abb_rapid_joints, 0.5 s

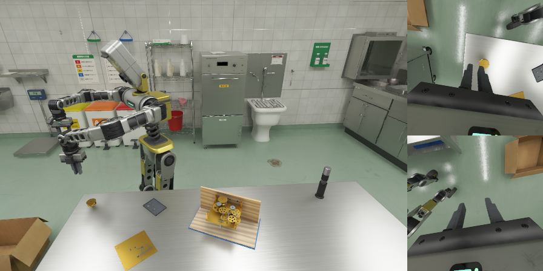R joints 84 50 -79 97 87 -97 -11, 466 -239 1047, -1 0 -100, 85 -53 -1, 45. L joints 92 22 -106 82 94 -75 -71, 490 85 965, -1 1 -100, -76 66 1, 13. Torso joints 490. Base. Camera 586 1250 1650, -58 -69 -44, -76 65 0
T_ROB_R: MoveAbsJ [83.9,49.5,-79.5,97.1,86.9,-96.6,-10.5], vmax, fine, tool0;
T_ROB_R: g_MoveTo 45.4;
T_ROB_L: MoveAbsJ [91.8,21.8,-106.0,82.4,93.9,-75.4,-71.2], vmax, fine, tool0;
T_ROB_L: g_MoveTo 13.1;
Set_torso [490.0];
Set_base [0.0,0.0,0.0];

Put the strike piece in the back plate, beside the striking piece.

T_ROB_R: MoveAbsJ [83.3,54.2,-78.8,100.0,87.2,-96.7,-9.5], vmax, fine, tool0;
T_ROB_L: MoveAbsJ [91.0,17.5,-105.0,78.7,94.1,-76.1,-73.2], vmax, fine, tool0;
Set_base [0.0,0.0,11.8];
